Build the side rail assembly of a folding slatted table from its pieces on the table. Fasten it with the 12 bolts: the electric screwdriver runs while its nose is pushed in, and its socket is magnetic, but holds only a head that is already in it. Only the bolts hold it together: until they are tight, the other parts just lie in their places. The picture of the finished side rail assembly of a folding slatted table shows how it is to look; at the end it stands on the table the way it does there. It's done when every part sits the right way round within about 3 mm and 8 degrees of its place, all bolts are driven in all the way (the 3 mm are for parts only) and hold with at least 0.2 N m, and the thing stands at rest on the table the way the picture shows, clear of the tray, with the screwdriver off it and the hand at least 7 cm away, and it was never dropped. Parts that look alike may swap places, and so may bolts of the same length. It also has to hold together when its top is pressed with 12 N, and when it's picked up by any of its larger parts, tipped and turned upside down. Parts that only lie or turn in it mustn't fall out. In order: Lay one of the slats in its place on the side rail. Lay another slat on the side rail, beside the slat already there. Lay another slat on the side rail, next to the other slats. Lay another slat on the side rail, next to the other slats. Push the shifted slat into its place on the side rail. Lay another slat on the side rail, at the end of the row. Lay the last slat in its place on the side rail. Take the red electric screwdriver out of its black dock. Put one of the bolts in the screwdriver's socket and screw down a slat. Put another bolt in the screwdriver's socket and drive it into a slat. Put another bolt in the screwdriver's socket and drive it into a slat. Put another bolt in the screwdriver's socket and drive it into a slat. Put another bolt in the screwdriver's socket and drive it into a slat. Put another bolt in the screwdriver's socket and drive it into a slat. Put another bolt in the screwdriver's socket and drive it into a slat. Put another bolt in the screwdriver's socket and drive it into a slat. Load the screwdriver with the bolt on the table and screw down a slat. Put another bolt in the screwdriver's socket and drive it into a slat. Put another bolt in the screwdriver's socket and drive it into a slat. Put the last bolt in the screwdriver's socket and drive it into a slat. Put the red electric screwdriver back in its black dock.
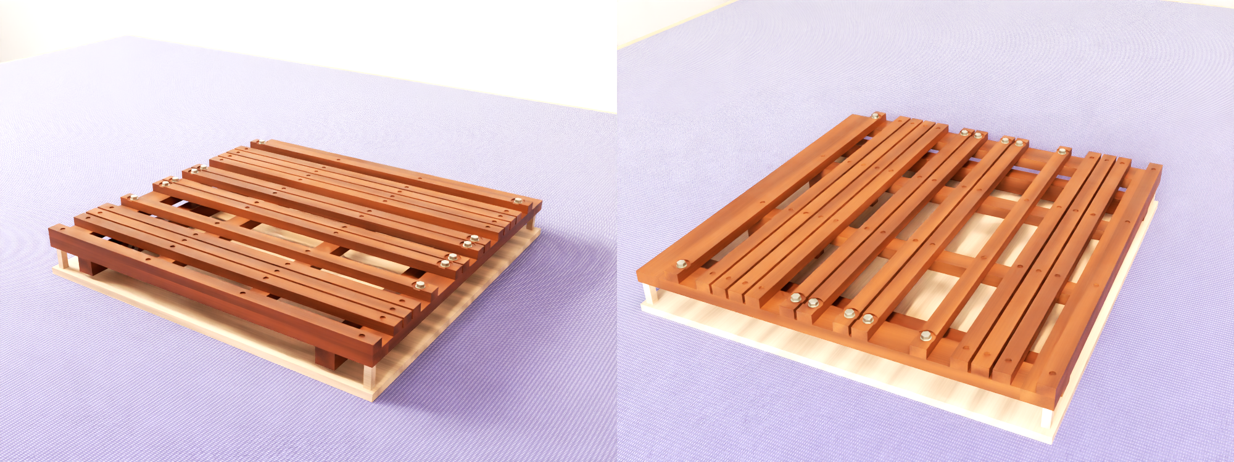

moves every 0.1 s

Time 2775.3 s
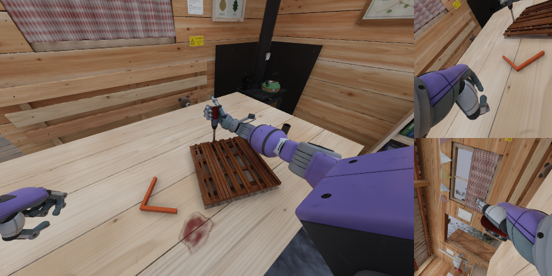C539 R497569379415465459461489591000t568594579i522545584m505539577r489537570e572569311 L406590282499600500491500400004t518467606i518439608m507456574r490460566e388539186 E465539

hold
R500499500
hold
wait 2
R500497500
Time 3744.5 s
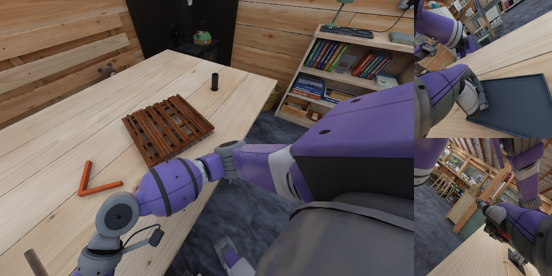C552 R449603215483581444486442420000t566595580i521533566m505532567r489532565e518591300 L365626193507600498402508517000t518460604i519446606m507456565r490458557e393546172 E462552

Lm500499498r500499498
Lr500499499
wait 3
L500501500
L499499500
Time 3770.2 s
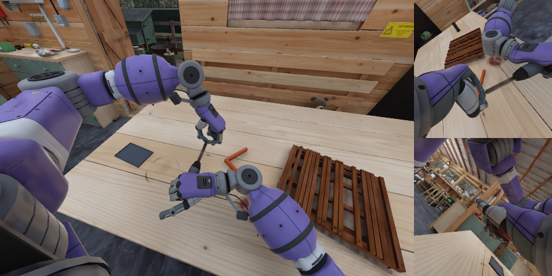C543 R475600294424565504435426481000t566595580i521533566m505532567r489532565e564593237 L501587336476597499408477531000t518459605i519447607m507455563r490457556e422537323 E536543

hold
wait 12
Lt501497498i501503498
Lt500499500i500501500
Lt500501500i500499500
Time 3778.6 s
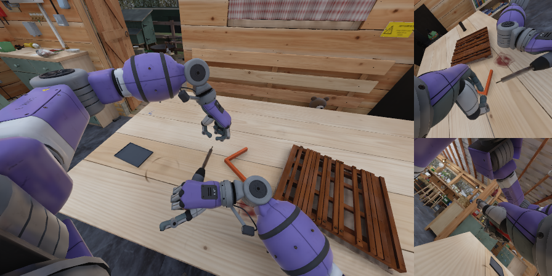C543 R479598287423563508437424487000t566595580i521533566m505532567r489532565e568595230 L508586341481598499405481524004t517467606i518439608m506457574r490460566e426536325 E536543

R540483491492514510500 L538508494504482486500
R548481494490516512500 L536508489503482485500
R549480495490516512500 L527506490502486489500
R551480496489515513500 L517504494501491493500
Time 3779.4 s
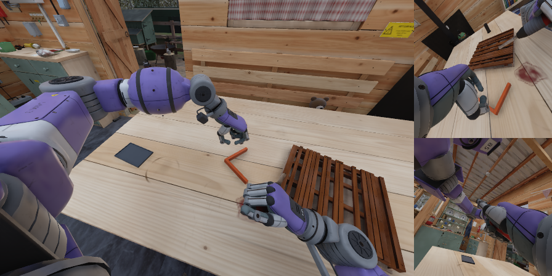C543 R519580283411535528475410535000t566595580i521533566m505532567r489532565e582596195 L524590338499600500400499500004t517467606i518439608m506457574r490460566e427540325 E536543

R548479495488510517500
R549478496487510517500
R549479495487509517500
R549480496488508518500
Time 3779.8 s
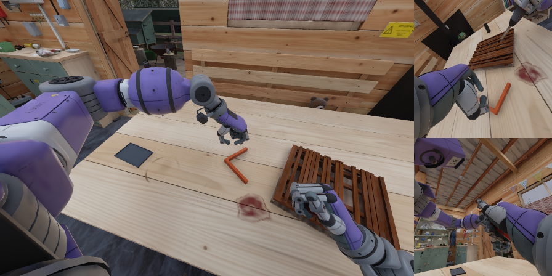C543 R540571281408518536504416553000t565595580i521533566m505532567r489532565e585591182 L523590338499600500400499500004t517467606i518439608m506457574r490460566e427540325 E536543

R548480497487507519500
R548480498487505519500
R549480498487504519500e508487485
R550480498487504519500
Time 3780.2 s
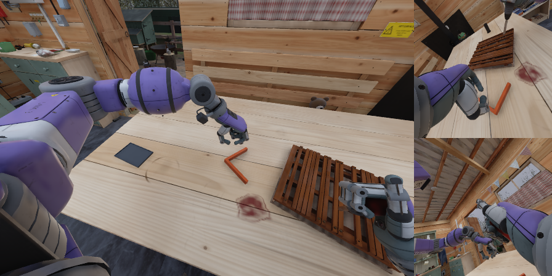C543 R561562281409500541530432567000t565595580i521533566m505532567r489532565e588586174 L523590338499600500400499500004t517467606i518439608m506457574r490460566e427540325 E536543

R550480497487503519500
R551480496487501519500
R549479495488500520500
R545486495489500518500
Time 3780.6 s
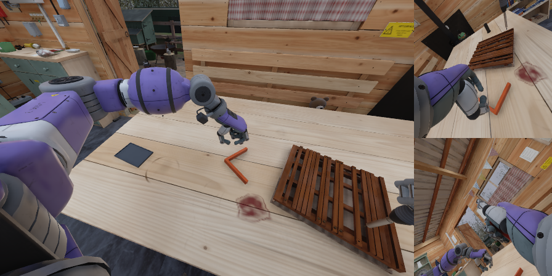C543 R582552279412481544547457577000t565595580i521533566m505532567r489532565e594577169 L523590338499600500400499500004t517467606i518439608m506457574r490460566e427540325 E536543

R535500496491499515500
R522512498494499510500
R510521500e495508502
R502522501
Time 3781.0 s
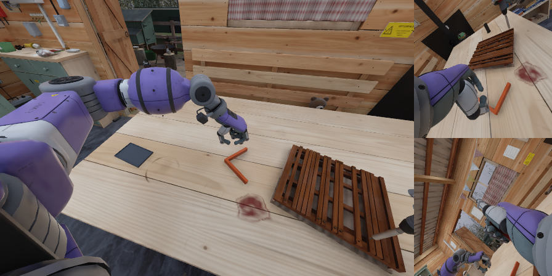C543 R590558278414474545551469580000t565595580i521533566m505532567r489532565e595575169 L523590338499600500400499500004t517467606i518439608m506457574r490460566e427540325 E536543

R499520501
R498512500
R499506500499500500500
hold
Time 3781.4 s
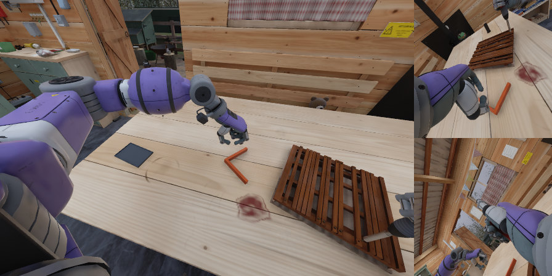C543 R590563278415474545551469580000t565595580i521533566m505532567r489532565e593578169 L523590338499600500400499500004t517467606i518439608m506457574r490460566e427540325 E536543

hold
hold
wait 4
E490501
E467504
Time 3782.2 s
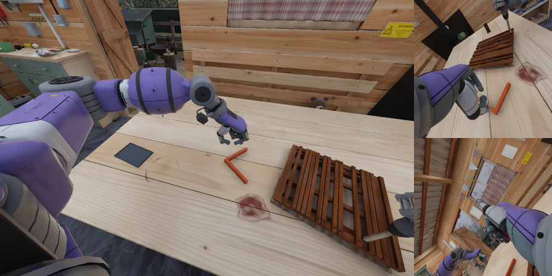C543 R590563278414474545551469580000t565595580i521533566m505532567r489532565e593578170 L523590338499600500400499500004t517467606i518439608m506457574r490460566e427540325 E535543

E435507
E402511
E374514
E357516
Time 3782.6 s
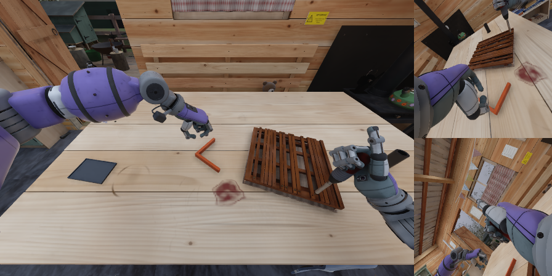C545 R572561299405474519527469591000t565595580i521533566m505532567r489532565e606576196 L492589338499600500404499472004t517467606i518439608m506457574r490460566e403539298 E516545

E350517
E357516
E374514
E401511
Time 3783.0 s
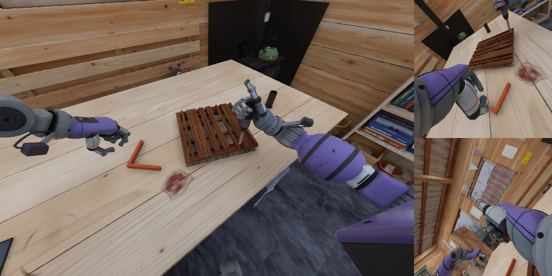C549 R519561334412474461470469590000t565595580i521533566m505532567r489532565e606576268 L431588319499600499438499422004t517467606i518439608m506457574r490460566e381538235 E481549

E438507
hold
hold
hold
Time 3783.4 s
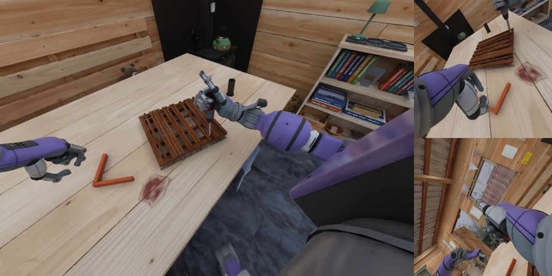C550 R491554332425474440447469579000t565595580i521533566m505532567r489532565e592569291 L410581295499600499460499408004t517467606i518439608m506457574r490460566e383531201 E468551

hold
hold
hold
hold
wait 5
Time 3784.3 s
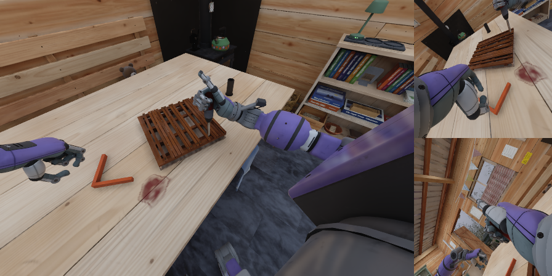C550 R491554332425474439447469579000t565595580i521533566m505532567r489532565e592569292 L409581294499600499461499408004t517467606i518439608m506457574r490460566e383531201 E468551

hold
hold
hold
hold
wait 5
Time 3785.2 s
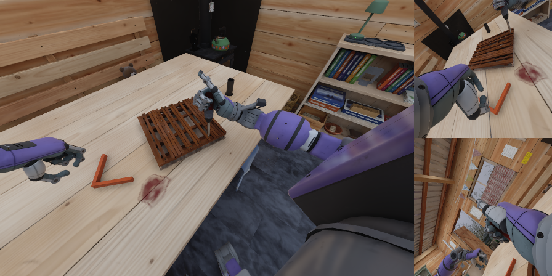C550 R491554332425474439447469579000t565595580i521533566m505532567r489532565e592569292 L409581294499600499461499408004t517467606i518439608m506457574r490460566e383531201 E468551

hold
hold
hold
hold
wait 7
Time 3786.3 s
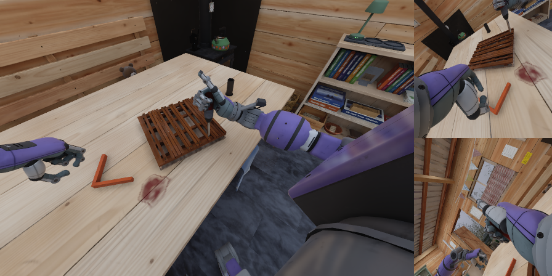C550 R491554332425474439447469579000t565595580i521533566m505532567r489532565e592569292 L409581294499600499461499408004t517467606i518439608m506457574r490460566e383531201 E468551

hold
hold
hold
hold
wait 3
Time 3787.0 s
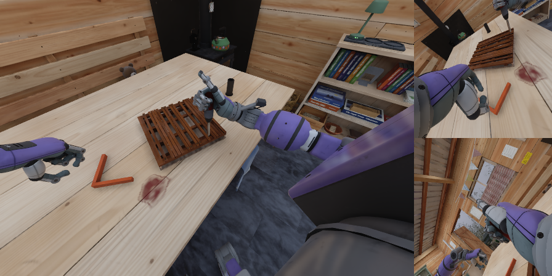C550 R491554332425474439447469579000t565595580i521533566m505532567r489532565e592569292 L409581294499600499461499408004t517467606i518439608m506457574r490460566e383531201 E468551

hold
hold
hold
hold
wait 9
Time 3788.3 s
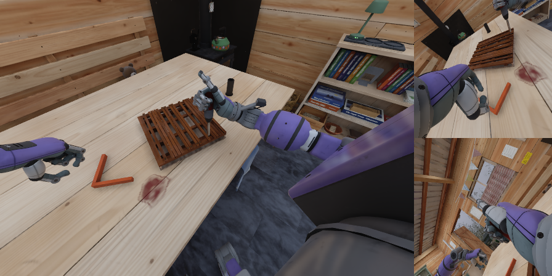C550 R491554332425474439447469579000t565595580i521533566m505532567r489532565e592569292 L409581294499600499461499408004t517467606i518439608m506457574r490460566e383531201 E468551

hold
hold
hold
hold
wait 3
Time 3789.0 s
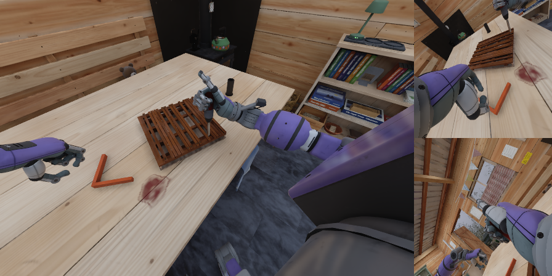C550 R491554332425474439447469579000t565595580i521533566m505532567r489532565e592569292 L409581294499600499461499408004t517467606i518439608m506457574r490460566e383531201 E468551

hold
hold
hold
hold
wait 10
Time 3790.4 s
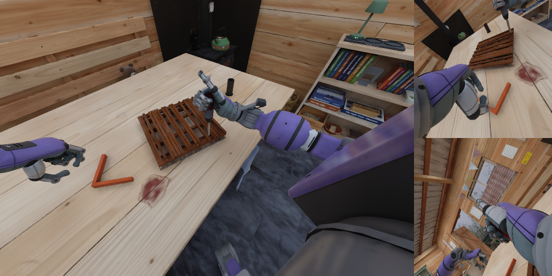C550 R491554332425474439447469579000t565595580i521533566m505532567r489532565e592569292 L409581294499600499461499408004t517467606i518439608m506457574r490460566e383531201 E468551

hold
hold
hold
hold
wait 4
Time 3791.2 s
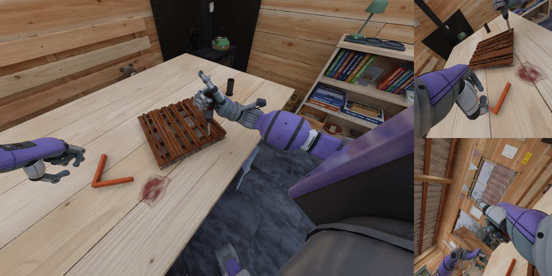C550 R491554332425474439447469579000t565595580i521533566m505532567r489532565e592569292 L409581294499600499461499408004t517467606i518439608m506457574r490460566e383531201 E468551

hold
hold
hold
hold
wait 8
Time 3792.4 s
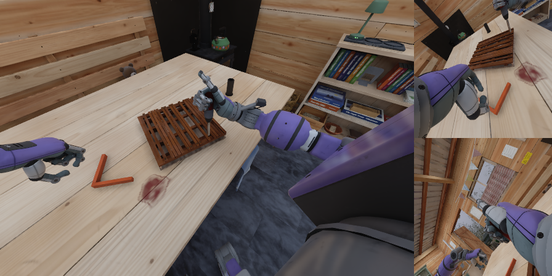C550 R491554332425474439447469579000t565595580i521533566m505532567r489532565e592569292 L409581294499600499461499408004t517467606i518439608m506457574r490460566e383531201 E468551

hold
hold
hold
hold
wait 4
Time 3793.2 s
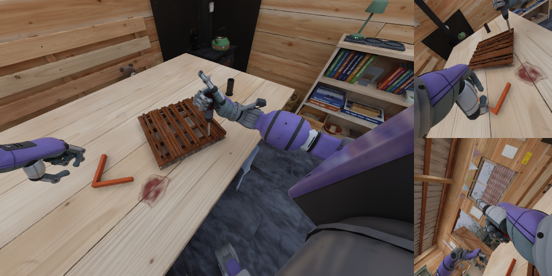C550 R491554332425474439447469579000t565595580i521533566m505532567r489532565e592569292 L409581294499600499461499408004t517467606i518439608m506457574r490460566e383531201 E468551

hold
hold
hold
hold
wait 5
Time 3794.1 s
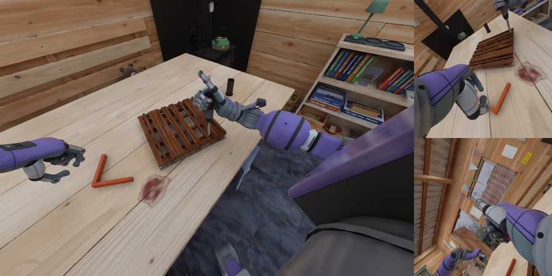C550 R491554332425474439447469579000t565595580i521533566m505532567r489532565e592569292 L409581294499600499461499408004t517467606i518439608m506457574r490460566e383531201 E468551

hold
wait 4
R500501500
R499504500
R499505500
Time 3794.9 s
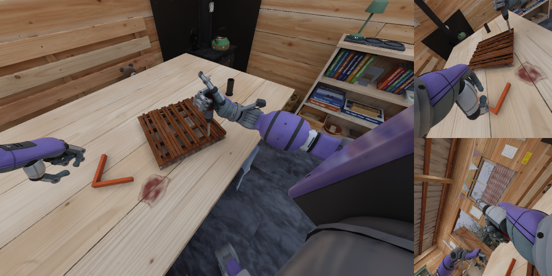C550 R490555332425474439447469579000t565595580i521533566m505532567r489532565e591570292 L409581294499600499461499408004t517467606i518439608m506457574r490460566e383531201 E468551

hold
hold
hold
hold
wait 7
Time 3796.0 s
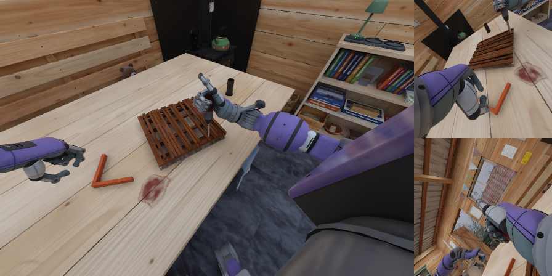C550 R490556332425474439447469579000t565595580i521533566m505532567r489532565e591570292 L409581294499600499461499408004t517467606i518439608m506457574r490460566e383531201 E468551

hold
hold
hold
hold
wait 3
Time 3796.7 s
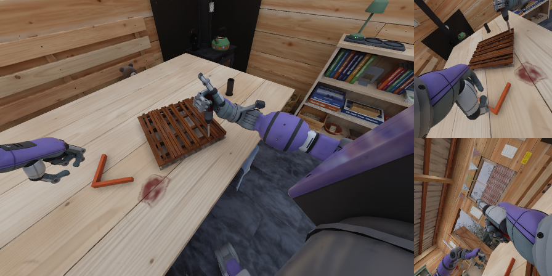C550 R490556332425474439447469579000t565595580i521533566m505532567r489532565e591570292 L409581294499600499461499408004t517467606i518439608m506457574r490460566e383531201 E468551

hold
hold
hold
hold
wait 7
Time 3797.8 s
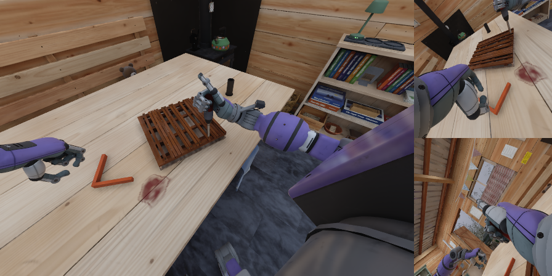C550 R490556332425474439447469579000t565595580i521533566m505532567r489532565e591570292 L409581294499600499461499408004t517467606i518439608m506457574r490460566e383531201 E468551

hold
hold
hold
hold
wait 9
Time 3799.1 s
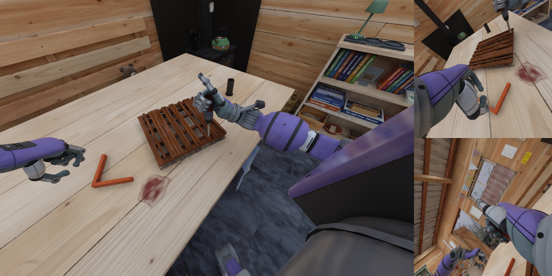C550 R490556332425474439447469579000t565595580i521533566m505532567r489532565e591570292 L409581294499600499461499408004t517467606i518439608m506457574r490460566e383531201 E468551

hold
hold
hold
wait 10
R500501500
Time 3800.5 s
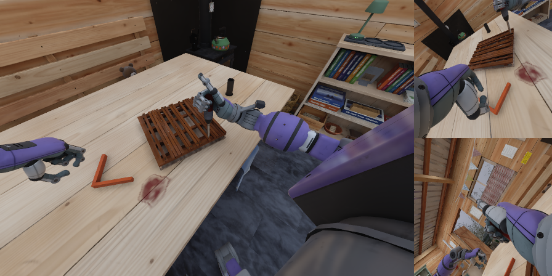C550 R490556332425474439447469579000t565595580i521533566m505532567r489532565e591570292 L409581294499600499461499408004t517467606i518439608m506457574r490460566e383531201 E468551

R500502500
R500502500
R499503500
R499503500
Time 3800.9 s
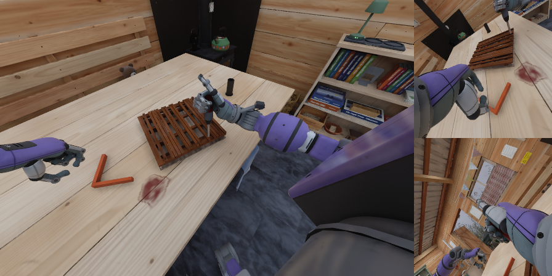C550 R490557332425474439447469579000t565595580i521533566m505532567r489532565e591570291 L409581294499600499461499408004t517467606i518439608m506457574r490460566e383531201 E468551

R500503500
R500503500
hold
hold
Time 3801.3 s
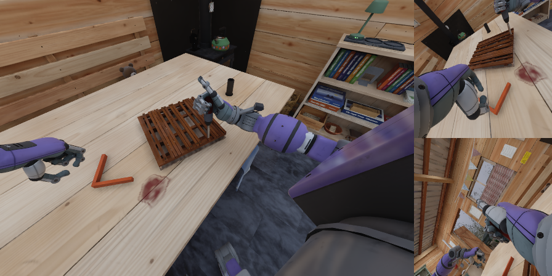C550 R490558332425474439447469579000t565595580i521533566m505532567r489532565e590571291 L409581294499600499461499408004t517467606i518439608m506457574r490460566e383531201 E468551

hold
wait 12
R500502500
R500504500
R500505500
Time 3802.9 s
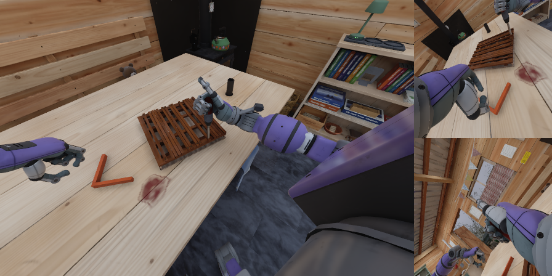C550 R490559332425474439447469579000t565595580i521533566m505532567r489532565e590571291 L409581294499600499461499408004t517467606i518439608m506457574r490460566e383531201 E468551

R500506500
hold
hold
hold
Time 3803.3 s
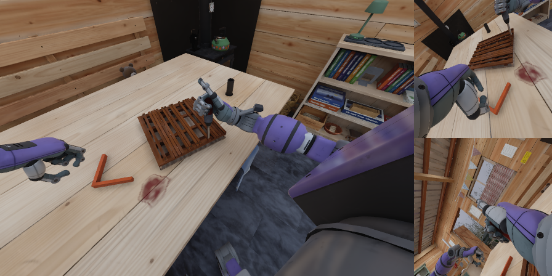C550 R490560332425475439447469579000t565595580i521533566m505532567r489532565e590571292 L409581294499600499461499408004t517467606i518439608m506457574r490460566e383531201 E468551

R500504501
hold
R500504501
hold
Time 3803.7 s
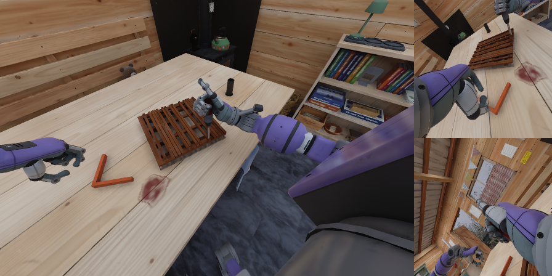C550 R490560332425475439447469579000t565595580i521533566m505532567r489532565e590571292 L409581294499600499461499408004t517467606i518439608m506457574r490460566e383531201 E468551

R500504501
hold
hold
R500504501
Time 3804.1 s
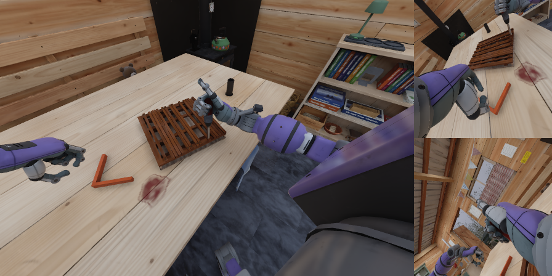C550 R490560332425475439446469579000t565595580i521533566m505532567r489532565e590571292 L409581294499600499461499408004t517467606i518439608m506457574r490460566e383531201 E468551

hold
hold
R501504500
hold
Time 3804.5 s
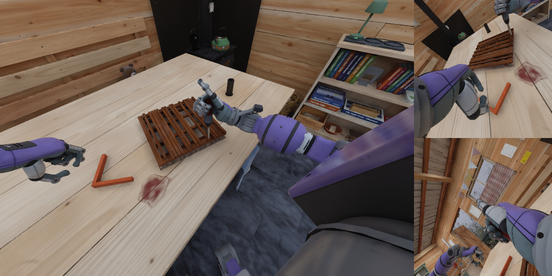C550 R490560332425475439446469579000t565595580i521533566m505532567r489532565e590571292 L409581294499600499461499408004t517467606i518439608m506457574r490460566e383531201 E468551

R500504501
hold
R500504501
hold
